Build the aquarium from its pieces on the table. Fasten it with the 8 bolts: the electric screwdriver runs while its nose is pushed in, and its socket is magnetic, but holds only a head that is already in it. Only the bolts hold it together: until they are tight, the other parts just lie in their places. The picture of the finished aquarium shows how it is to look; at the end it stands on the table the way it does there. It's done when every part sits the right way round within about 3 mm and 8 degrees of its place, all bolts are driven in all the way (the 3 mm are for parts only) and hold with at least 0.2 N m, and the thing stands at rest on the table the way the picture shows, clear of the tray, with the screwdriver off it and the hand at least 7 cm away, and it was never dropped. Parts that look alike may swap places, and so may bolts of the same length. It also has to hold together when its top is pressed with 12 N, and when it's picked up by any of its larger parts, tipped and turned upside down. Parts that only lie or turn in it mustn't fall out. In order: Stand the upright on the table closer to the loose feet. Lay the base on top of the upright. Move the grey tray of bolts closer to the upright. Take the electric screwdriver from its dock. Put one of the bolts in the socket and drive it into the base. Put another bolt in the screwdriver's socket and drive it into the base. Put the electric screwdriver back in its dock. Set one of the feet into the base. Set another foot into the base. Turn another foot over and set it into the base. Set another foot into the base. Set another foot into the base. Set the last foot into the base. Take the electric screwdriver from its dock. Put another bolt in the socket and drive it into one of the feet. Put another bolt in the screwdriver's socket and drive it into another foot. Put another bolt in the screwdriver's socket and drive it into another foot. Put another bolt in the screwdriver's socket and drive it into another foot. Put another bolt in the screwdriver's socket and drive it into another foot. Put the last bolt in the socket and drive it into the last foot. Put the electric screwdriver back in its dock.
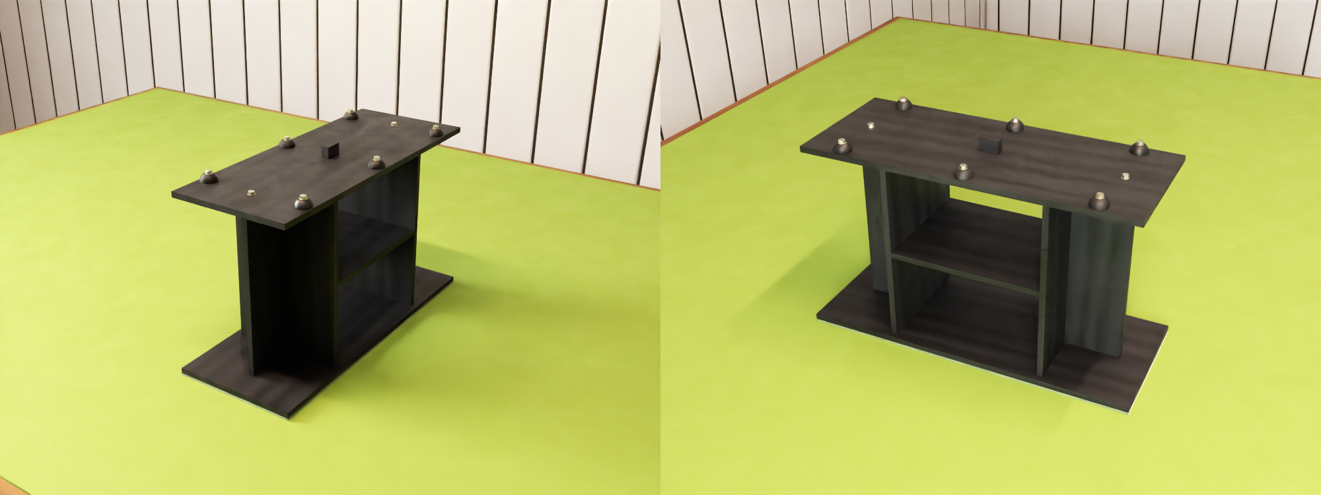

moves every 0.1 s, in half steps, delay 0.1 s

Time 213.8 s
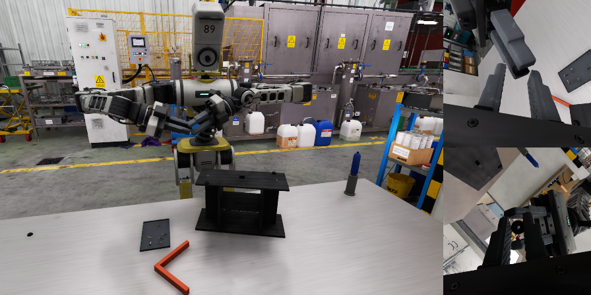C520 R473554439592535518502451587015e371538479 L473553437419543460521585548024e579530496

L500500500500500500496
hold
L500500500500500500496
hold
L500500500500500500496
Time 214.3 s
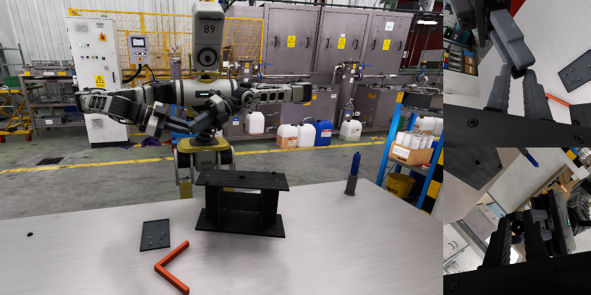C520 R473554439592535518502451587015e371538480 L473553437419543460521585548016e579530496

hold
hold
hold
hold
hold
hold
hold
R500500500500500500515
R500500500500500500512
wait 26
R494498499 L504496502
R489496499 L511496504
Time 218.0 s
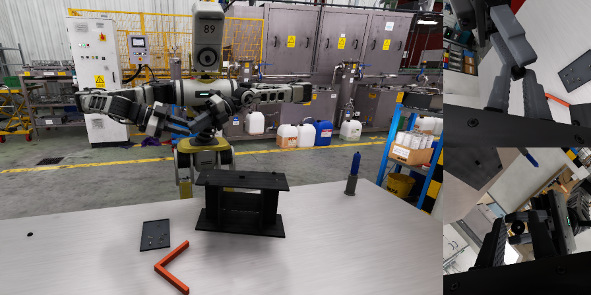C520 R473554439592535518502451587027e371538480 L473553437419543460521585548016e580530496

R479494497 L518498509501498494500
R469494494498500501500 L524504514499498490500
R455498493497500505500 L535516517498498478500
R445508491493500511504 L544532518499496467500
R437522490490498516500e484488521 L551546520498494454500
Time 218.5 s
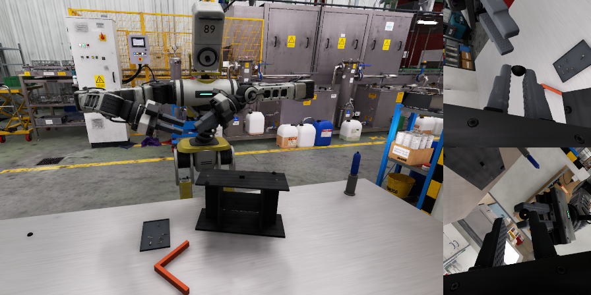C520 R464553438591538517503452588027e367538484 L481555440425552458531582548016e584524501

R427536488487496522500 L555560522497494443500
R420552488483494527500 L560568523496494436500
R416562489482494531500 L563572523496492433500
R412564488481494534500 L566568523496492430500
R410564489480492535500 L567566525498494432500e451458481
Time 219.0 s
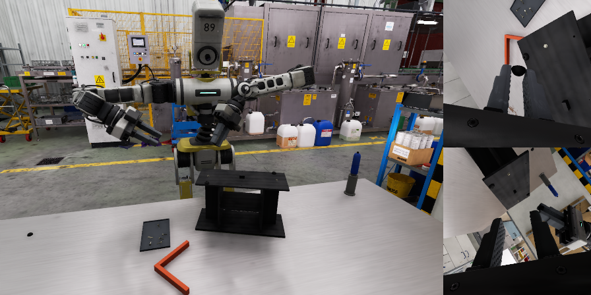C520 R443566435579560513509468594031e363536490 L497573446467582452568555548016e579512500

R412564488481490537500 L567562525499494433500
R412562488483490535500e492494515 L563556523499494436500
R410562489483490535500 L554546521501494445500
R409564490483490535500 L542536517500496456500
R410564489485488536500 L529526513501498470500
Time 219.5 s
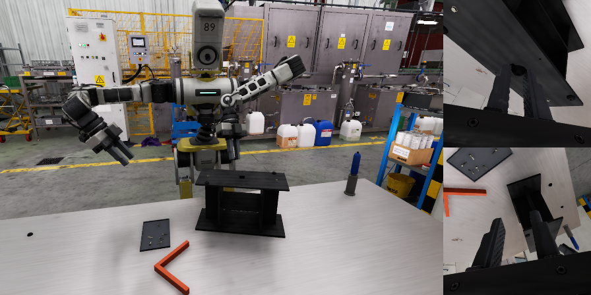C520 R418583432553585507507488599031e360536495 L514587452520585451585510552016e564506493

R412562488485488536500 L518516509502498480500
R410562486487488537500 L508508504
R409562487487488537500
R410560489487488537500
R409560490487488537500
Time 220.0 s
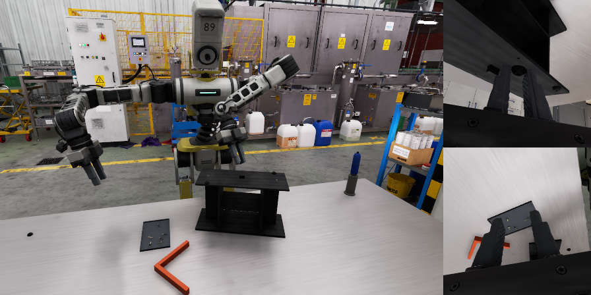C520 R393601428521598499497502600031e359537497 L518590454531582451585499553016e560506491

R407558489489486537500
R409558487492486538500
R410558486492488538500
R408556486492488538500
R408554486492486538500
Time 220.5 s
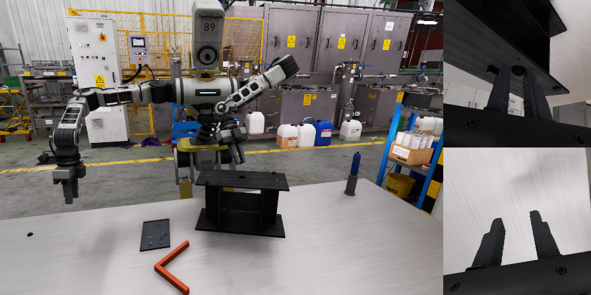C520 R367617425486599491482507598031e360540496 L518590454531582452585500553016e561506491

R410554486492486538500e508510485
R414552488494488536500
R420546488495490535500
R431542492497492531500
R447532492496494524500
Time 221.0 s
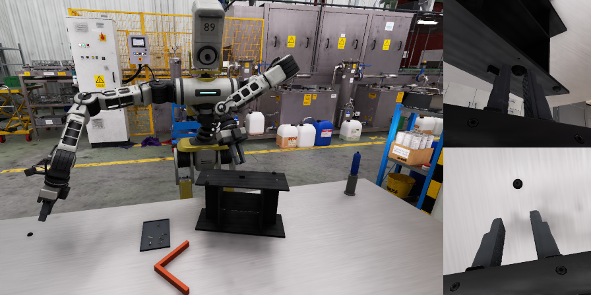C520 R343631422455588483469502595031e363545492 L517590454531582451585500553016e561506491

R465522493497496515500
R479514494498498510500
R490508498499498506500
hold
hold
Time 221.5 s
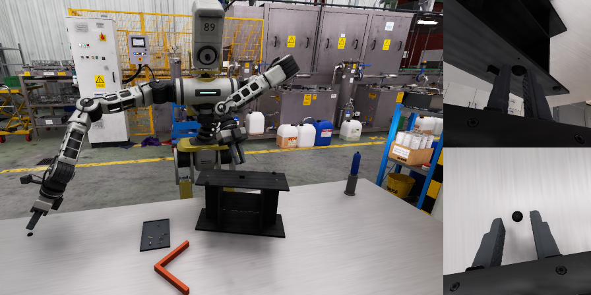C520 R335636421446582480466500594031e365548489 L518590454531582452585500553016e561506491

hold
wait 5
L503504497
L505508493
L507512489
L508514485
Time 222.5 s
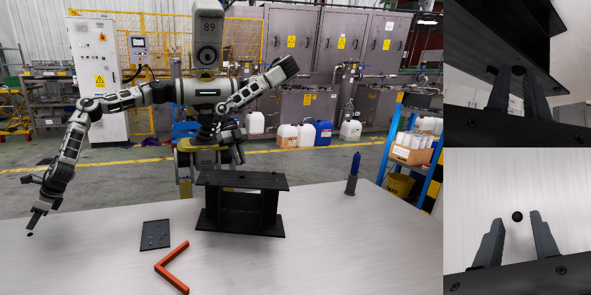C520 R335636421446582480466500594031e365548489 L518591453531582452585500553016e561508491

L508516485
L507516489
L505512493
L502510496
hold
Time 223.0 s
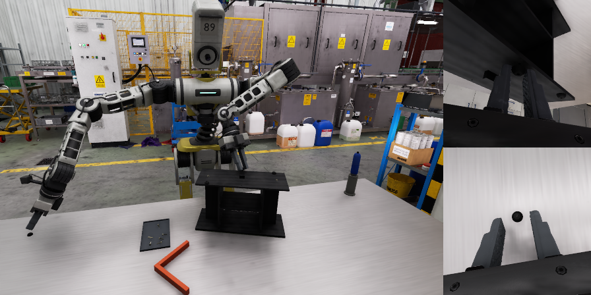C520 R335636421446582480466500594031e365548489 L520595450531582452585500553016e561510490

L500504500
hold
L500500500500500500514
L500500500500500500508
hold
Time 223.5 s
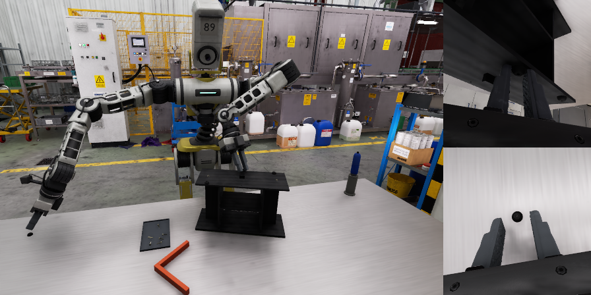C520 R335636421446582480466500594031e365548489 L520596450531582452585500553030e561511490

hold
hold
hold
hold
hold
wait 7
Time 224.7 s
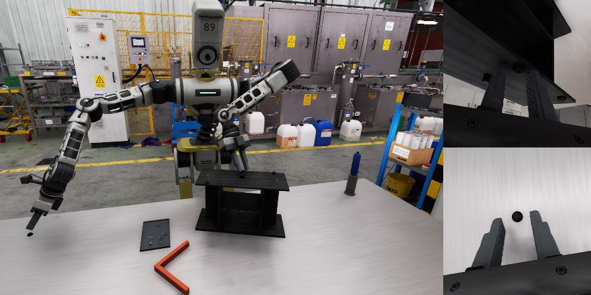C520 R335636421446582480466500594031e365548489 L520596450531582452585500553024e561511490

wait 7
R499502498 L500498500
R495506497 L498494501
R491514495500500500496 L498488504
R486520493 L498482504
R485522492 L497478503
R486522493e514510483 L497478503
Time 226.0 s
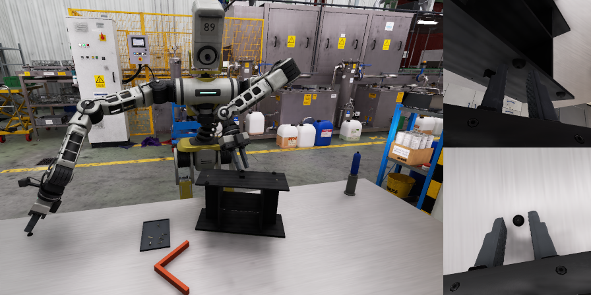C520 R333639419446582481466500594027e367551487 L520593450530582451585500553024e562508491

R491518495 L500480503
R496512498 L500486503
R497510503 L498492501
R500508500
hold
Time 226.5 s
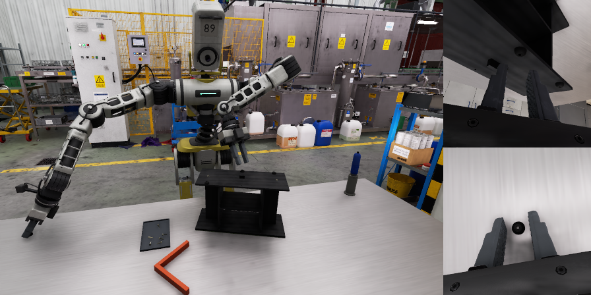C520 R331643419446582480466500594027e369553485 L519589451530582452585500553024e562507492

R500502500 L500500500
R500502500500500500496
hold
R500502500500500500496
hold
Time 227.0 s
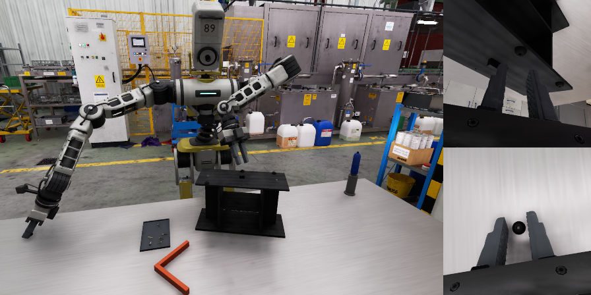C520 R331644418446582480466500594021e370553485 L519589451531582452585500553024e562507492

R498502501500500500496
hold
R500502500500500500496
hold
hold
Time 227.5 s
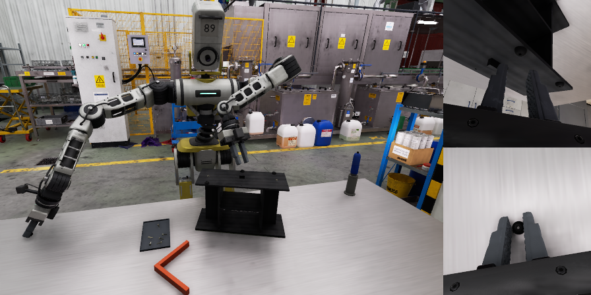C520 R331644419446582480466500594016e369553485 L519589451530582452585500553024e562507492

hold
R500502500500500500496
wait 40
R500498500 L504496502
R500492500 L509492508500498500500
R503482500502498499500 L518492516500494500508
R511474501504496499500 L529496525501490502500
R525468505506490498500 L539506535501484502500e523492515
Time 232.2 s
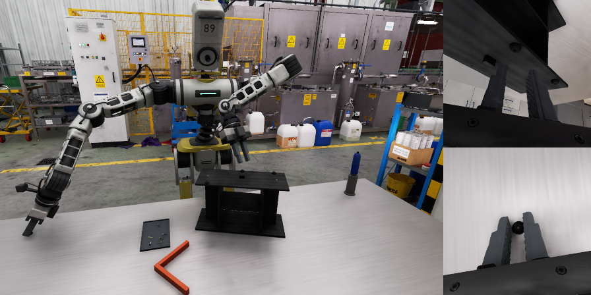C520 R332641419447582480465499594016e368551486 L522588453532582453583500555032e566506494

R542462509509484495500 L547520541501480502500
R557458515515476493500 L550538544503478500500
R572460518518468490500 L552560547503478500500
R585462521519462489500 L552576547501478502500
R593462521521460488500 L550584547500476500500e536580496
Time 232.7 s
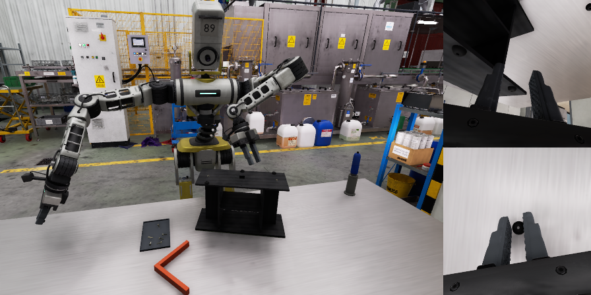C520 R347630422456588480445491583016e361542494 L536598465539583461571500570032e573512496

R596462522520458486500 L550586547502476499500e548608504
R597462523518456487500 L551588546502476499500e552618519
R597462523515454487500e493486514 L550586544499476498500e546612530
R598462520515454487500 L549582543497478497500e534590532
R599460519513454487500 L542572538497480497500e525574534
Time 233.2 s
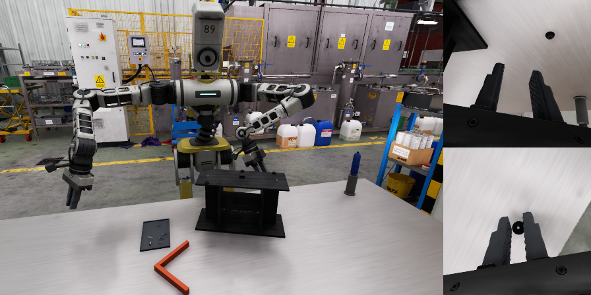C520 R373619429475595480415488551016e358538499 L549622478548583471553499585032e585541501

R597462523510454487500 L534560532499484498500
R596460524507454486500 L525544524499488498500e512538521
R596460522507454486500 L517530517499492498500
R598460520505454488500 L510518509500496500500e507518512
R597460523503454487500 L505506503
